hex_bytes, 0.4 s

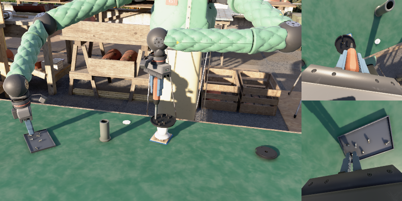R -483 641 1046, 12 99 4, 40 -1 -92, 8. L 35 457 1068, 0 100 0, -63 0 77, 29. Base. Camera 668, 1 42 91, 100 -3 0

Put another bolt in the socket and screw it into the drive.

800800800800800800EB87FB7D97FA7B08067FEFFF800800800
